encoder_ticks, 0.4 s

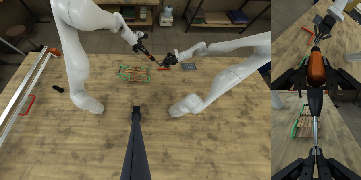R joints -51 60 -51 106 -15 43 115, 479 -228 117, 0 81 -59, 100 0 0, 2. L joints 39 30 23 96 -66 60 75, 478 -72 247, -2 -69 -72, -84 -38 39, 33. Camera -101 2 803, 41 1 -91, 3 -100 0
1471,2726,1469,3256,1881,2536,3354,2,2496,2394,2313,3145,1298,2730,2905,33

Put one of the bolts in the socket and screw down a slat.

1481,2711,1472,3260,1881,2530,3345,0,2494,2394,2312,3146,1296,2731,2907,23
